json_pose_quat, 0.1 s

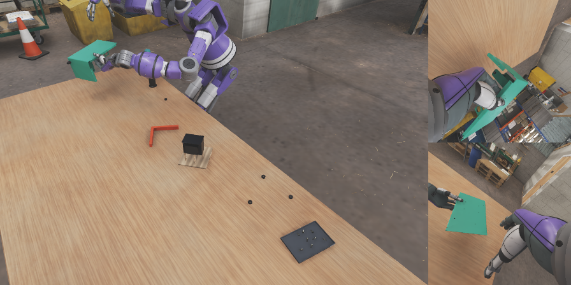R 471 -221 384, 0 0 -100, 100 0 0, 96, tips 15 -12 123, 21 106 124, 4 106 125, -13 107 122. L 615 -26 268, 22 -91 34, -21 29 93, 0, tips 14 -42 124, 20 -53 124, 2 -51 125, -12 -47 121. Base. Camera 967 1406 845, -46 -60 -65, -79 61 0
{"right": {"position": [0.471, -0.221, 0.384], "rotation": [0.002, -0.705, -0.709, -0.002], "gripper": 0.096, "thumb": [0.015, -0.012, 0.123], "index": [0.021, 0.106, 0.124], "middle": [0.004, 0.106, 0.125], "ring": [-0.013, 0.107, 0.122]}, "left": {"position": [0.615, -0.026, 0.268], "rotation": [0.803, 0.574, 0.029, 0.154], "gripper": 0.000, "thumb": [0.014, -0.042, 0.124], "index": [0.020, -0.053, 0.124], "middle": [0.002, -0.051, 0.125], "ring": [-0.012, -0.047, 0.121]}, "base": [0.000, 0.000, 0.000]}

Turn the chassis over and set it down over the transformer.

{"right": {"position": [0.471, -0.220, 0.384], "rotation": [0.001, -0.705, -0.709, -0.001]}, "left": {"position": [0.614, -0.026, 0.270], "rotation": [0.806, 0.570, 0.029, 0.155], "thumb": [0.016, -0.079, 0.102], "index": [0.020, -0.029, 0.111], "middle": [0.005, -0.038, 0.117], "ring": [-0.011, -0.045, 0.120]}, "base": [-0.004, 0.033, 0.002]}
